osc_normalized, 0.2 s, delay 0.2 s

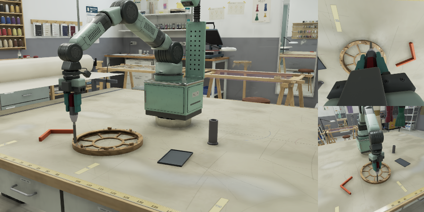R 593 -126 182, 0 -1 -100, 21 -98 1, 32. Camera 1460 827 465, -83 -52 -22, -53 85 0

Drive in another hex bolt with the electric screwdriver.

[-0.017, -0.006, -0.008, 0.000, 0.000, 0.000, 1.00]
